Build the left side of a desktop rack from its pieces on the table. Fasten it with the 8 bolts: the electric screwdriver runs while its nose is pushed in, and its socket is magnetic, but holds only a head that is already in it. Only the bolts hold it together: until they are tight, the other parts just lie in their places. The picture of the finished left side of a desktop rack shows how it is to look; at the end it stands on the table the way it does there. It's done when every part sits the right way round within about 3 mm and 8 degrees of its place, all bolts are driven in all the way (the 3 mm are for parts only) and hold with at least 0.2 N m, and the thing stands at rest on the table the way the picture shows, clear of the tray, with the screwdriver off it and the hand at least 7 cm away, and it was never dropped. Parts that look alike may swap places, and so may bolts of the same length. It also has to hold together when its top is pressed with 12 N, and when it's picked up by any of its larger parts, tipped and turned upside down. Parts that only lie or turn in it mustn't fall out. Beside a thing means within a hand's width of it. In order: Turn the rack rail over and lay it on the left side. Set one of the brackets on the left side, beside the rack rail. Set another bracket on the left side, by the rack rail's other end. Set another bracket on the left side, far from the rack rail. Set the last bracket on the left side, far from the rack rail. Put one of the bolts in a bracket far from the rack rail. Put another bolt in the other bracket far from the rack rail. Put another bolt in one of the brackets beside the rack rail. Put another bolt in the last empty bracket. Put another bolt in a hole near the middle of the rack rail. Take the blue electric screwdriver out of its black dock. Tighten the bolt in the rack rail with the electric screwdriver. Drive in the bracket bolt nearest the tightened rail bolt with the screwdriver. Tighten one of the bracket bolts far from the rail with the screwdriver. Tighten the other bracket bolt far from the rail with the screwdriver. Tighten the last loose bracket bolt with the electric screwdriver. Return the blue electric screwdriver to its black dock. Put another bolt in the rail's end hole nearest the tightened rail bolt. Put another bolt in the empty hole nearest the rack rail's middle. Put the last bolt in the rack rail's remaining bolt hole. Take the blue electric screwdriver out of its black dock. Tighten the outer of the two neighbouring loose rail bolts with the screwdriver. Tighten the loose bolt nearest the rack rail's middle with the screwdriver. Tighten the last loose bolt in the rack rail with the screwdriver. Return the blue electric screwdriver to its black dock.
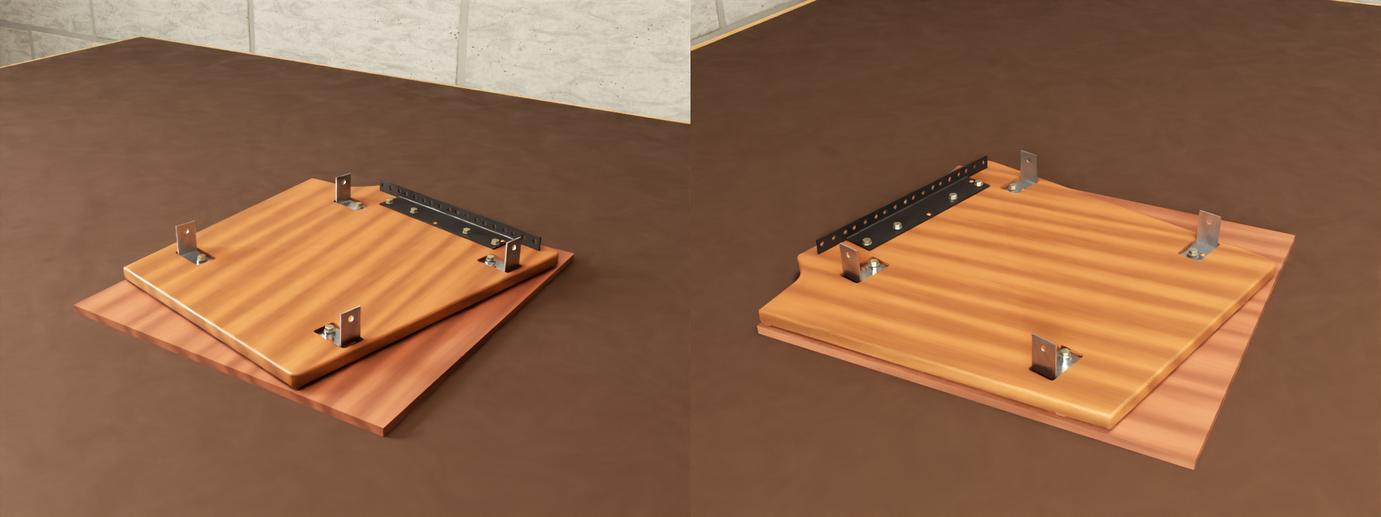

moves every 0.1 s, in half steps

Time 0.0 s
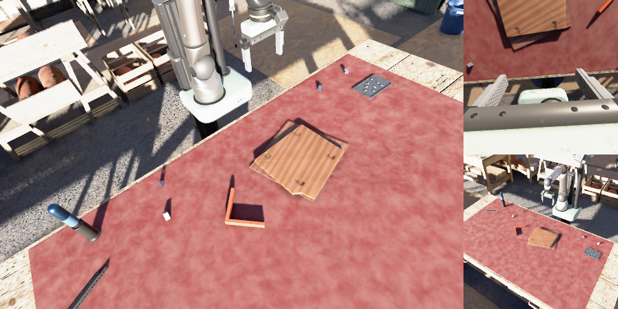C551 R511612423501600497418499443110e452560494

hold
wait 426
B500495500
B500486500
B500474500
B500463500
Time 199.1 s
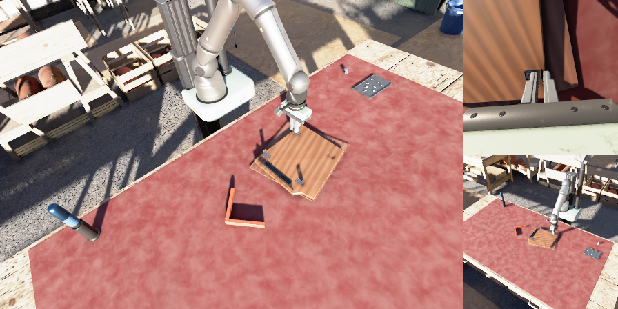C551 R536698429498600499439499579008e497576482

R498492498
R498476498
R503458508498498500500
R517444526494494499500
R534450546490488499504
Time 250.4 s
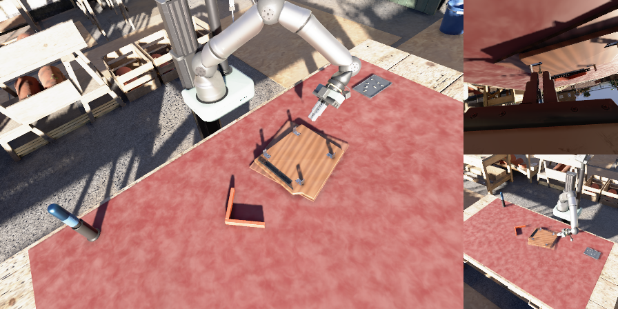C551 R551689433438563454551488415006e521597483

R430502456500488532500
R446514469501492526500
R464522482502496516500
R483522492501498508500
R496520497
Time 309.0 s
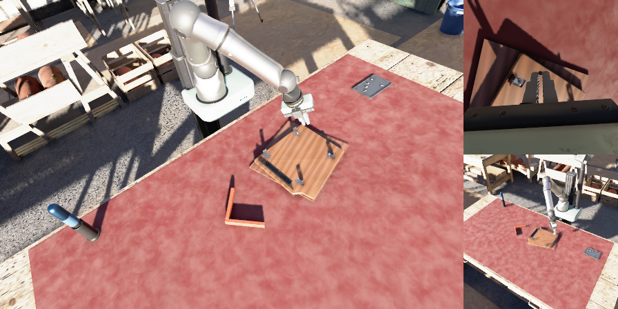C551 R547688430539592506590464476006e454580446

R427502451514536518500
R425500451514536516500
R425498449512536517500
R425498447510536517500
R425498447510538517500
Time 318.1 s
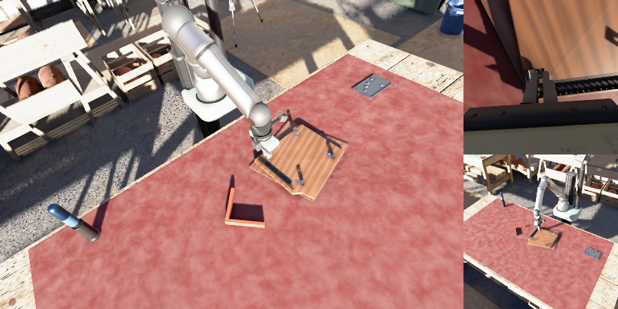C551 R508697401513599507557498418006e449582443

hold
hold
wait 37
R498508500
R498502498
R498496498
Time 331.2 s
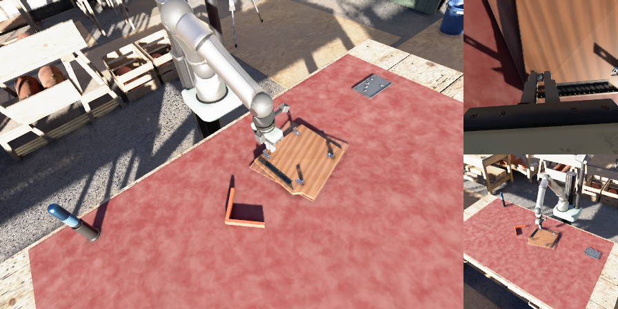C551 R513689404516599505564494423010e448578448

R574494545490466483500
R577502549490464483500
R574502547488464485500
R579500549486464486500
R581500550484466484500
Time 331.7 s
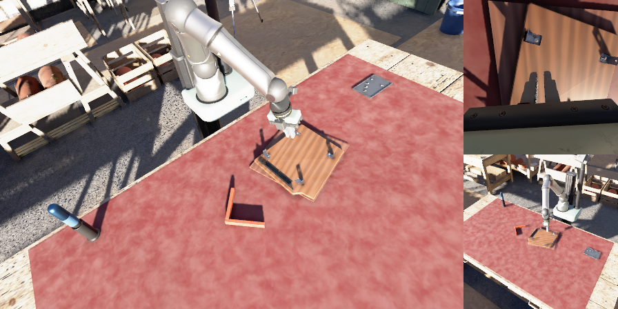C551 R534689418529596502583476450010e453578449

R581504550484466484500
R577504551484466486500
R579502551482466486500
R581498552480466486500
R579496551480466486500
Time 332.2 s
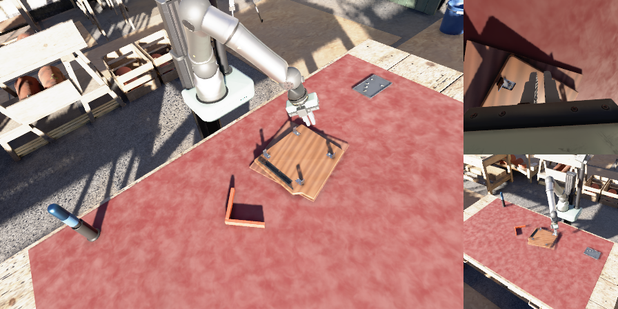C551 R556690432541591497590459485010e463578450

R575496549480468486500
R573498549478468487500
R577500551478468487500
R579500549476468489500
R578500545474470489500
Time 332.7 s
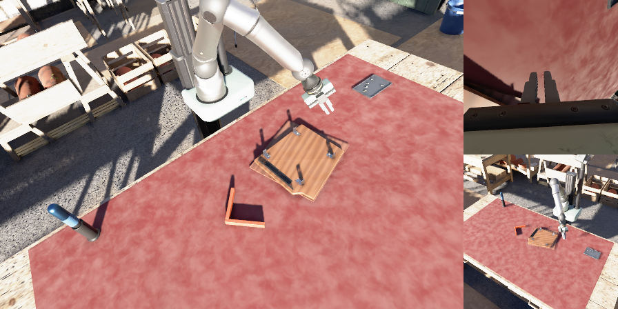C551 R576690446553585494583449523010e479578458

R576498545476472489500
R570500546477474491500
R566500544477476491500
R564496546477478491500
R564494542477478491500e561508597
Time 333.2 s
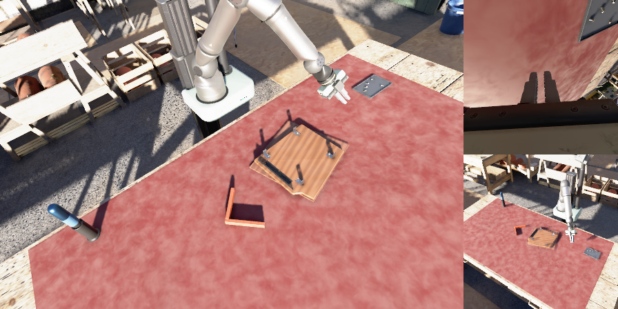C551 R596690458563577491569451553010e499578480

R569496550475476491500
R573500549470476490500
R579500553468474490500
R581498550467474490500
R579498549467476490500
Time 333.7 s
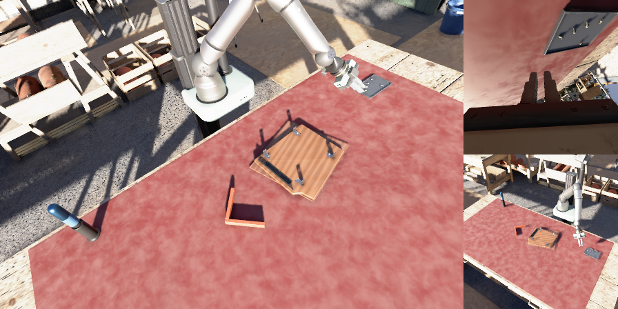C551 R616689471572568487549464579010e514586507

R579498555467478492500
R579502549467480492500
R576504547467478492500e538566576
R574504547465480492500
R568512540469484492500e530574565
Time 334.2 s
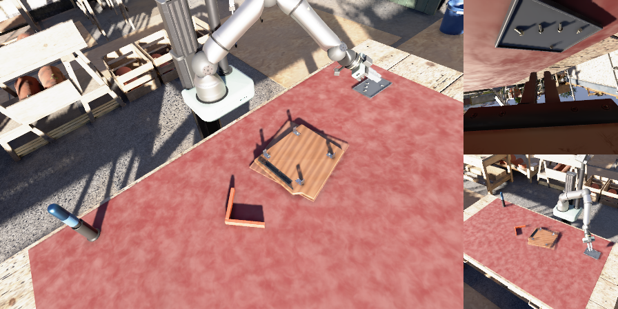C551 R638689484580558483528490595010e525602528

R550534532479488495500
R530546512490494497500
R512540502496498499500
R502526498
R500514496
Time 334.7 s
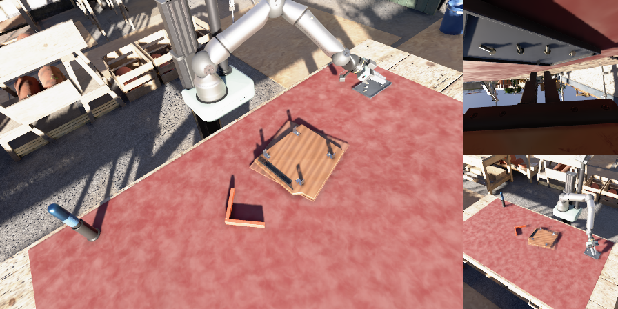C551 R645698488582554482522499598010e530616535

R500508498
hold
hold
hold
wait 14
R500504500500502500500
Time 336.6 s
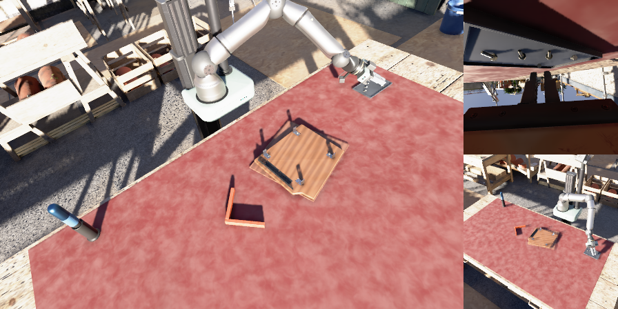C551 R645699488582554482523499597010e530617536

R500512500500504500500
R500514500500504500500
R500510498
R498506498
hold
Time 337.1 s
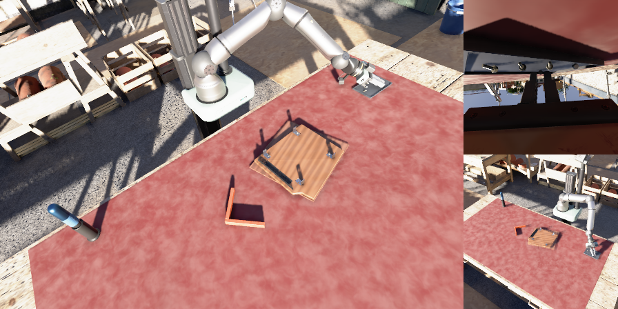C551 R645702488582554480525499597010e531619537

R500502500
R500502500500500500497
R500500500500500500507
hold
R500500500500500500497
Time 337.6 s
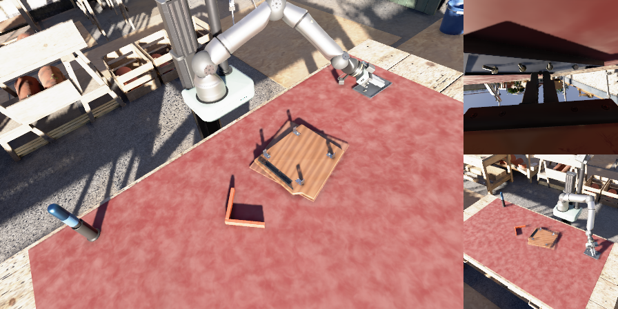C551 R645702488582554480525499597007e531620537

hold
hold
hold
hold
hold
R500500500500500500507
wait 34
R500492500
R500474500
R493456493502502502500
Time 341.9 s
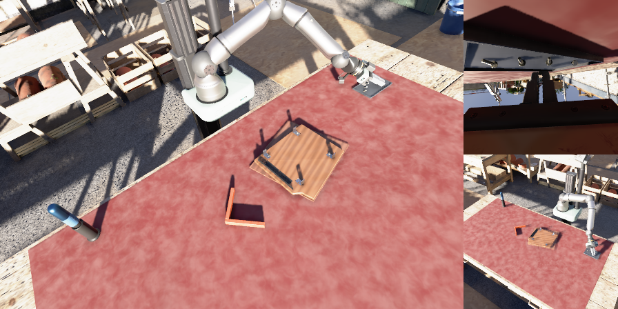C551 R645699488582554480525499597005e530618537

R481440480508504503500
R467444464519508504500
R451470446527514507500
R439492435529518508500
R435498436531518508500
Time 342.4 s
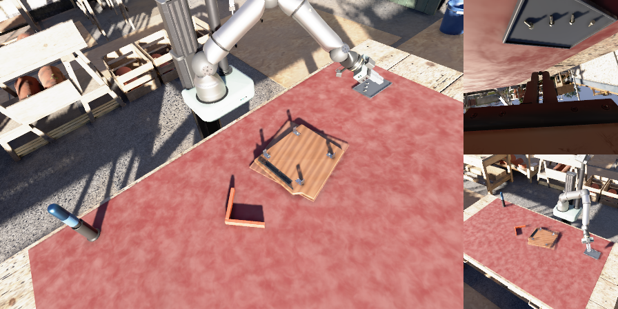C551 R634689476577561482535483592005e524598519

R433500436532518510500
R431502430532520510500
R433502432530520510500
R440502439527520509500
R444500441525520509500
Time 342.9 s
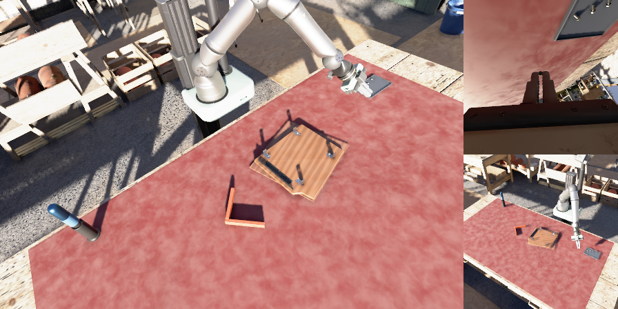C551 R616689459569571486554463576005e512586489

R444502441525520509500
R441500435525520509500
R437500435526522511500
R435502434526524511500e432510406
R435502434526524511500
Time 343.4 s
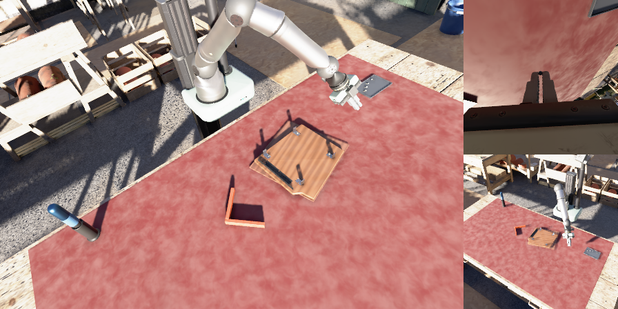C551 R600689442559580491571454552005e494585459

R437500431526526511500
R439500429524526511500
R437504431524526513500
R433504432522528513500
R429500434522528513500
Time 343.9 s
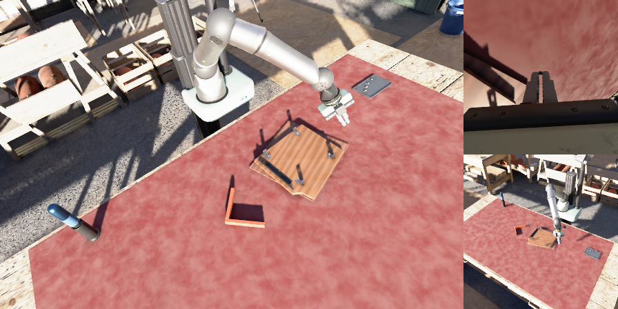C551 R582689423548588496586454521005e479589443

R429500436520528514500
R433500436520528514500
R434500438518530514500
R435498436518530514500
R435498436516530514500
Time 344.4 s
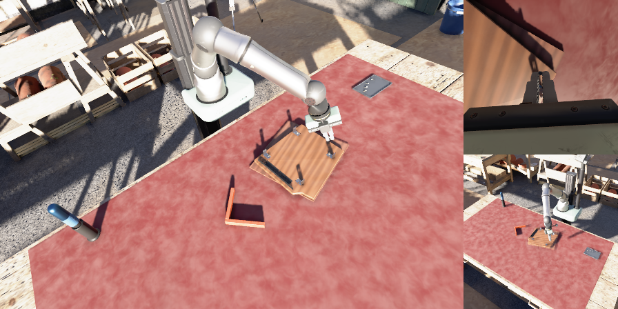C551 R564688406536593501593464488005e470591437

R433500434516530516500
R433500434514530516500
R431500434514532516500
R431500436512532517500
R433502436512530517500
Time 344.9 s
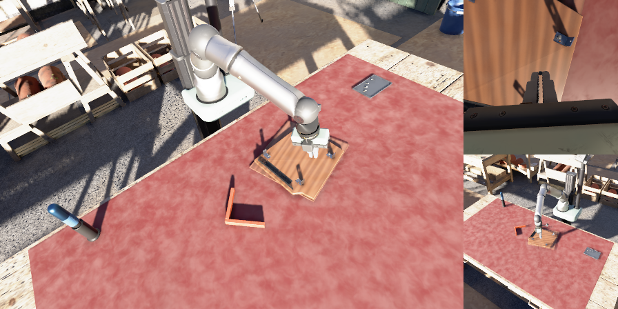C551 R545688388523597506589482457005e466594433

R435502434512530517500
R435502432510530517500
R449516446506524513500
R465532464503516510500
R483534480501508506500
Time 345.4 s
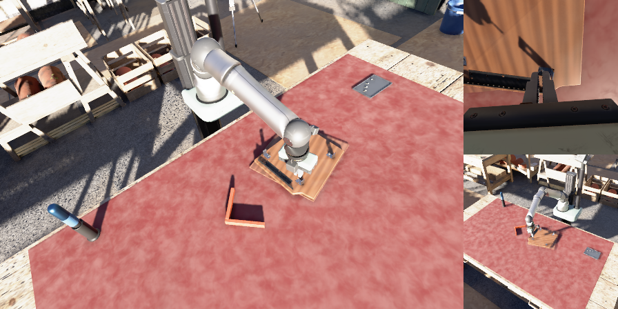C551 R531691372512599510577497436005e467602428

R495526491
R500518498
R500512500
R500506502
hold
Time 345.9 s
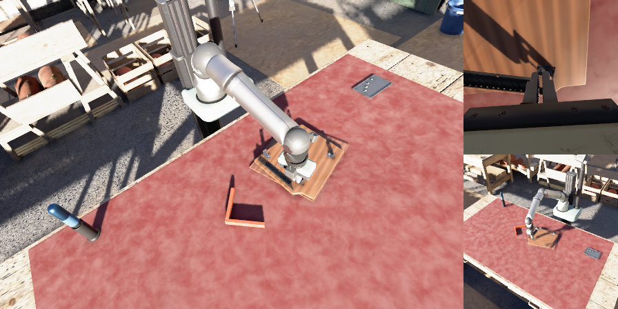C551 R530696371511599510576498435005e468604427

hold
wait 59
R502502500
R502502502
R502504502
hold
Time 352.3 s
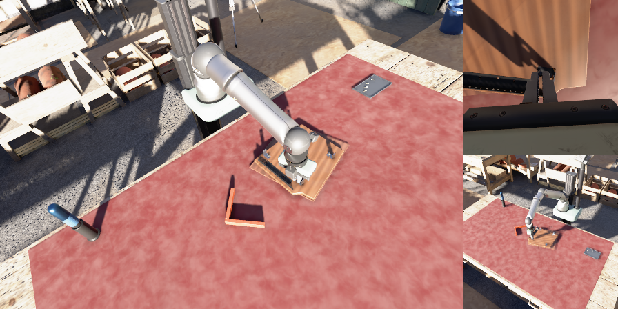C551 R531697371511599510576498435005e468604427

R502504500
R502502502
R502502502
R502502502
hold
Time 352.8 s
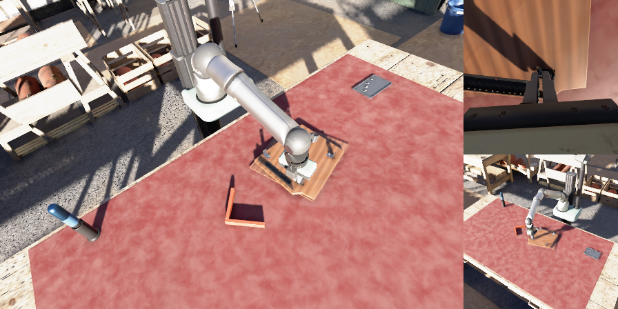C551 R531697371511599510576498435005e468605426

hold
R500504500
hold
R500504500
R500502500
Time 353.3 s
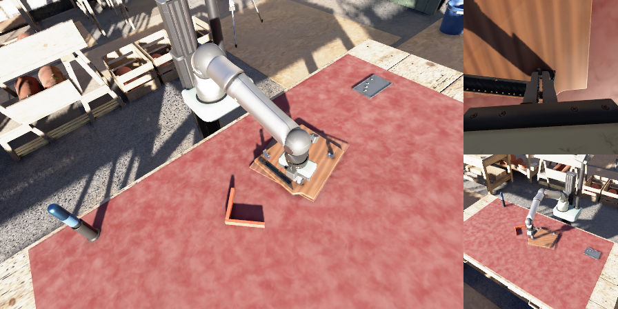C551 R531698371511599510576498435005e468605426

hold
hold
hold
hold
hold
hold
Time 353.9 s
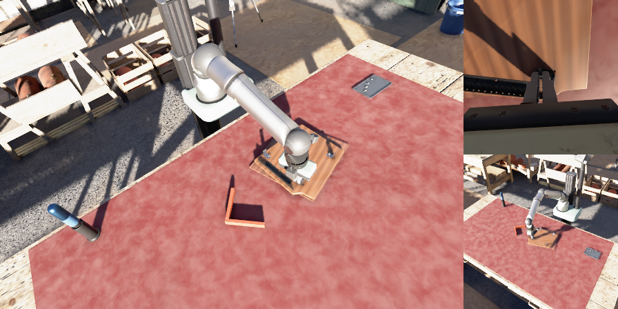C551 R531698371511599510576498435005e468605426

hold
hold
hold
hold
hold
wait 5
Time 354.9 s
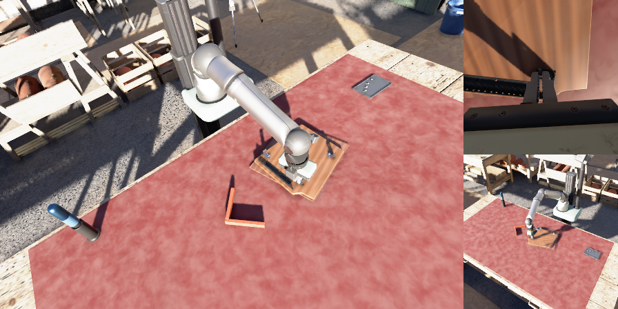C551 R531698371511599510576498435005e468605426

hold
hold
hold
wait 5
R500500500500500500514
R500500500500500500505
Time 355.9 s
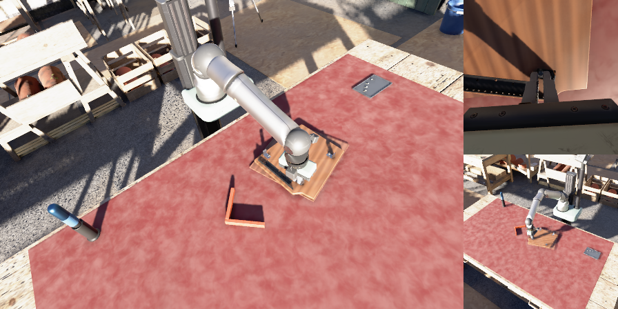C551 R531698372511599510576498435019e468605426

R500500500500500500497
hold
R500500500500500500497
hold
R500500498500500498497
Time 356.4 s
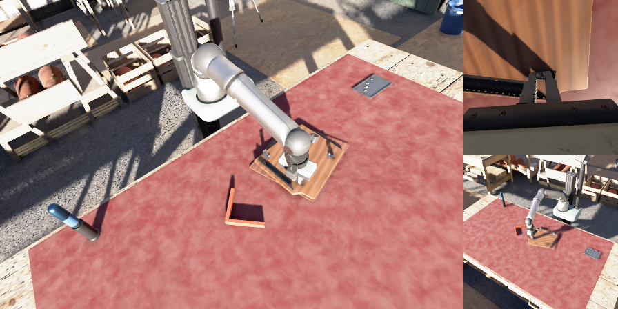C551 R531698372511599510576498436013e468605426

hold
hold
hold
hold
hold
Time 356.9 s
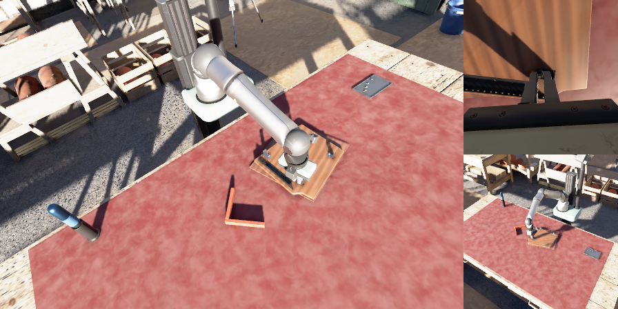C551 R531698371512599510576497436009e468605426

hold
hold
hold
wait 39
R500498502
R500486502
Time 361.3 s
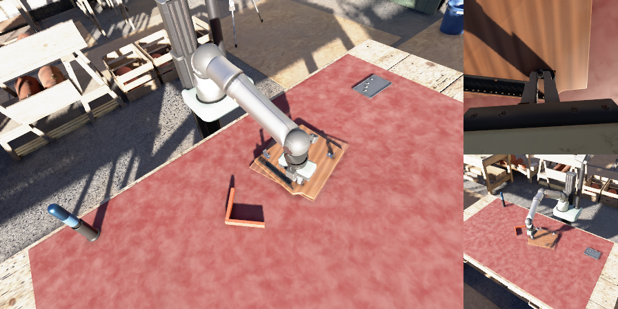C551 R531698371512599510576497436009e468605426

R498472502
R498464502
R500464502
R502472500
R502484498
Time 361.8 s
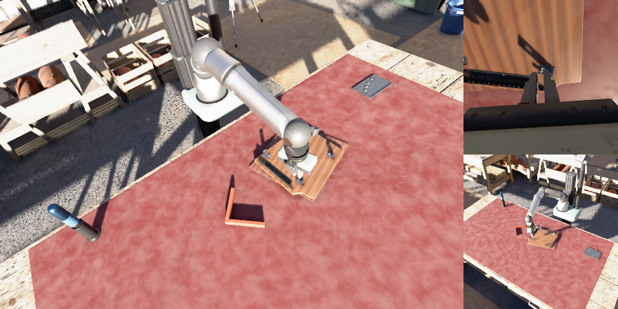C551 R531689372512599510576497435009e467601429

R500492498
R500494500
hold
hold
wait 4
B500504500
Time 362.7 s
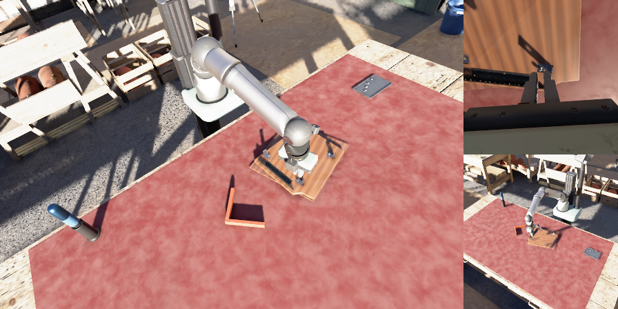C551 R531688372512599510576497436009e467601429

B500516500
B500531500
B500544500
B500551500
B500552500
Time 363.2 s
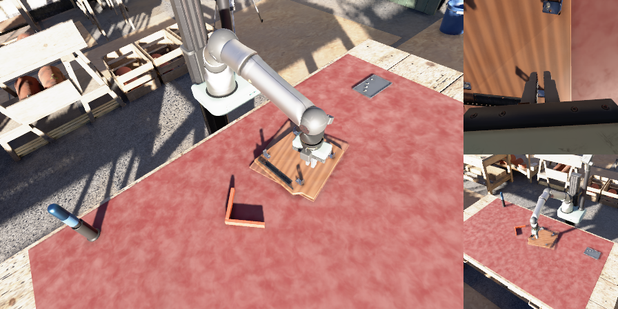C551 R546688382512599510576497436009e482601439

B500546500
B501534500
B501518500
hold
hold
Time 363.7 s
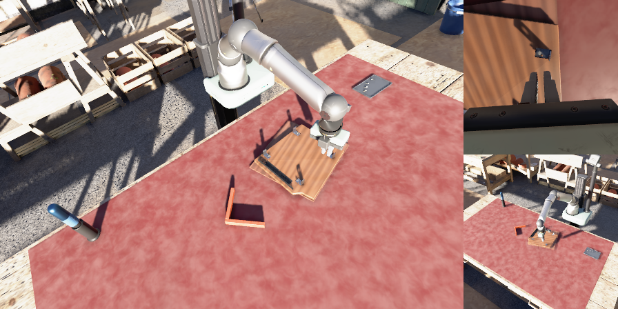C551 R559688391512599510576497436009e495601448

hold
hold
hold
hold
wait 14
R505500507500496500500
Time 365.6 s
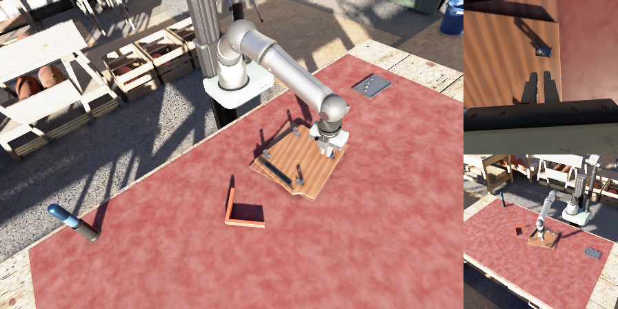C551 R559688391512599510577497436009e495601448

R515498520498488500500
R529498539498478500500
R539496556496468500500
R547498567496462499500
R549498572496458499500
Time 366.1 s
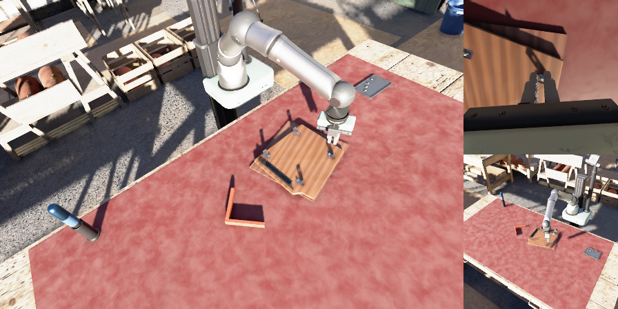C551 R568688405509599510591495459009e497597451

R549502570496458500500
R553506570496458500500
R553504570496458500500
R551500572498458500500
R554498574498456500500
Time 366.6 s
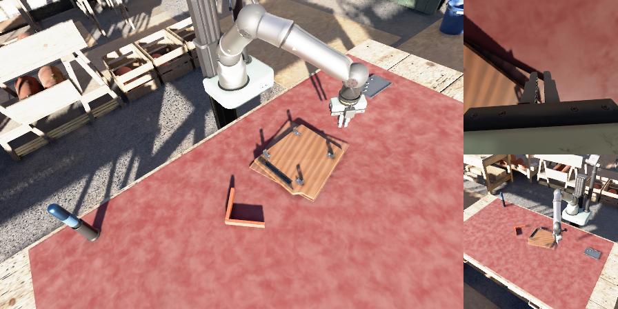C551 R581688425505599509600495499009e504594456

R556502574498456500500
R556500574498458500500
R555498570498458500500
R557496569498458500500
R555500570498458500500
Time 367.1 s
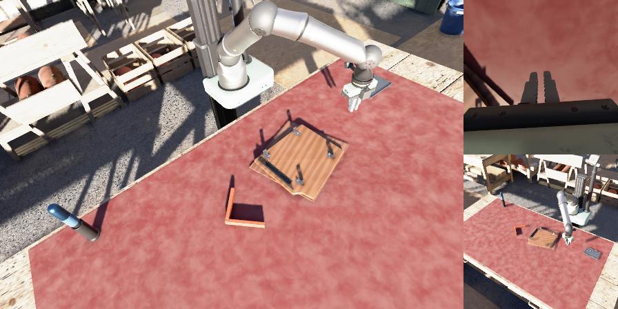C551 R596688444501600508592496540009e514595460

R555500570498458500500
R555500570498458502500
R554500574500458502500
R552502576500456500500
R552504574500458500500
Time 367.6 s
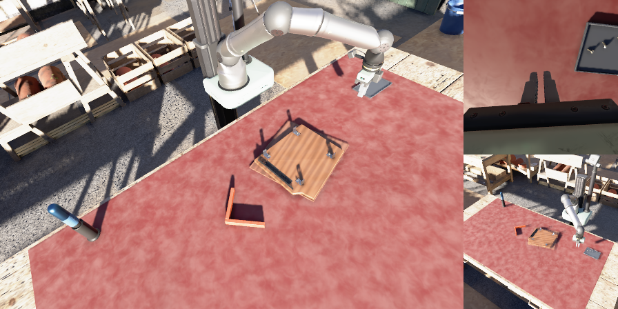C551 R610688464497600506568497573009e526599465

R556502574500458502500
R556502574500458502500
R551502572500458502500
R549508568500458502500
R548518562500462502500
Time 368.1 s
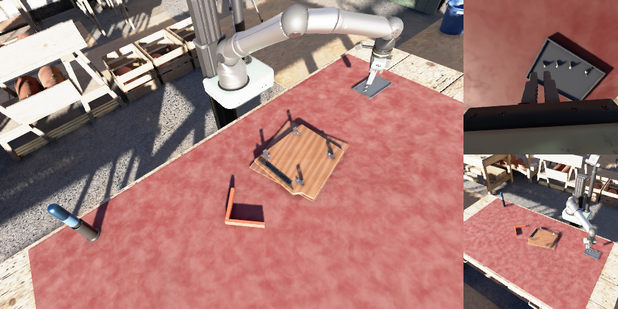C551 R624690483492600505534498594009e541607473

R538530548500470500500
R522542528500482500500e527536507
R507542511
R503532506
R500518502
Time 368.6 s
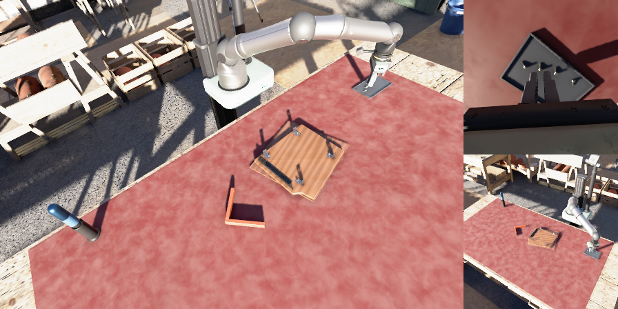C551 R629699489491600504523498597009e548615476

R500510500
R498506500
hold
hold
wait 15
R500506500
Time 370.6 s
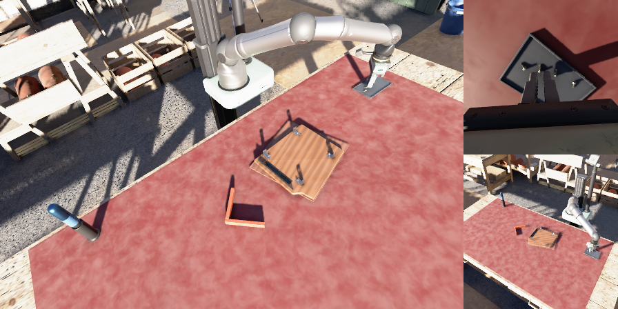C551 R628700489491600504523498597009e548616476

R502514500500502500500
R502514500
R500508500
hold
hold
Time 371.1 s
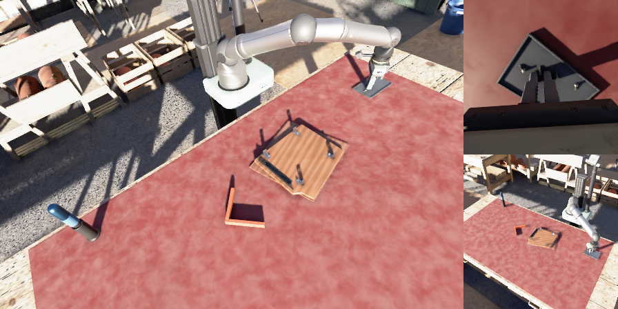C551 R628703489491600504524498597009e548617476

R500500500500500500497
hold
hold
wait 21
R500496500
R498482500
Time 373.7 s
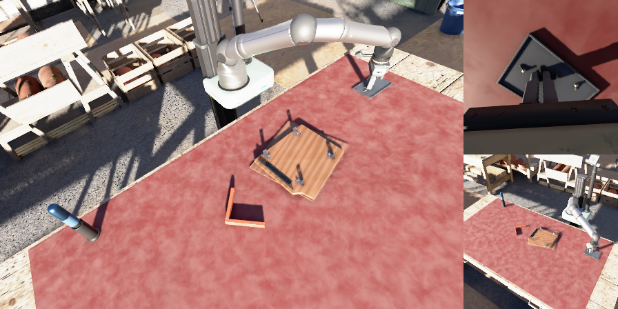C551 R628703489491600504524498597006e548617476

R496464499500502500500
R487444492498506502500
R473436479497514506500
R453452466493528511500
R437478451492536513500
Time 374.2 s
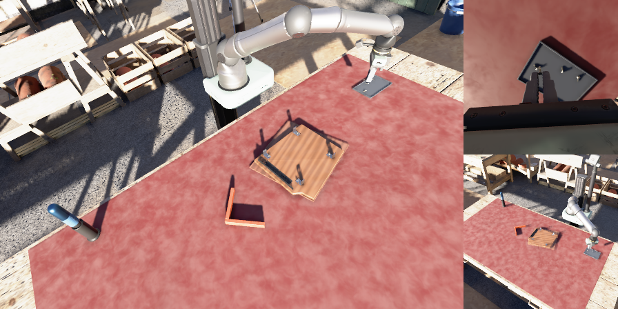C551 R622689485487599502535503593006e543608476

R432492444490540513500
R432496442488542514500
R432500442486540514500
R432500440486540514500
R432500442483540512500
